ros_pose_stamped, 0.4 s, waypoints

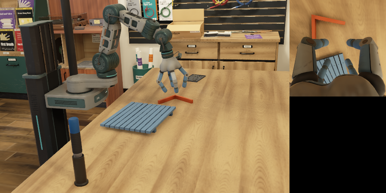R 614 -27 871, 17 6 -98, 38 -92 1, 79, tips 0 -49 158, 49 0 158, 0 49 158, -49 0 157. Base. Camera 994 -1666 1400, -30 90 -32, 95 30 -5
pose: {position: {x: 0.6135, y: -0.0270, z: 0.8706}, orientation: {x: -0.977, y: -0.194, z: -0.088, w: 0.012}}
gripper: {position: 0.0788}
thumb: {thumb_x: 0.0000, thumb_y: -0.0491, thumb_z: 0.1575}
index: {index_x: 0.0486, index_y: 0.0000, index_z: 0.1577}
middle: {middle_x: 0.0000, middle_y: 0.0487, middle_z: 0.1575}
ring: {ring_x: -0.0487, ring_y: 0.0000, ring_z: 0.1574}
base: {forward: 0.0000, left: 0.0000, turn_left: 0.000}

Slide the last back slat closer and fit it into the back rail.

pose: {position: {x: 0.6218, y: 0.0694, z: 0.8676}, orientation: {x: -0.982, y: -0.124, z: -0.138, w: 0.030}}
gripper: {position: 0.0915}
thumb: {thumb_x: 0.0000, thumb_y: -0.0570, thumb_z: 0.1576}
index: {index_x: 0.0573, index_y: 0.0000, index_z: 0.1577}
middle: {middle_x: 0.0000, middle_y: 0.0566, middle_z: 0.1576}
ring: {ring_x: -0.0567, ring_y: 0.0000, ring_z: 0.1574}
base: {forward: -0.0001, left: 0.0000, turn_left: 0.000}
